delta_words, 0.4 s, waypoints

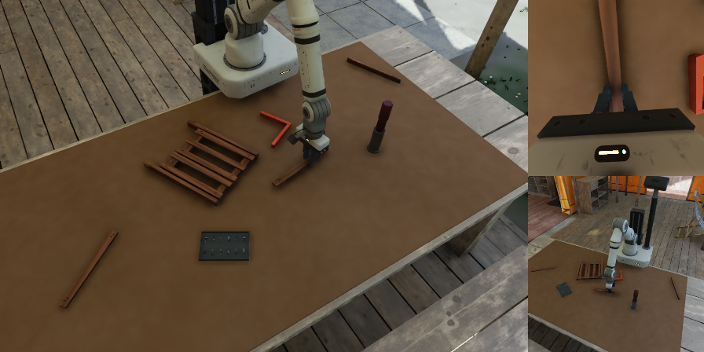R 162 1057 921, 0 100 0, -66 0 75, 20. Base. Camera 1849, 0 78 62, 100 -1 0

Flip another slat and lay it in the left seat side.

R left 36 up 38 away 3 cw 9 close 6 B500500500
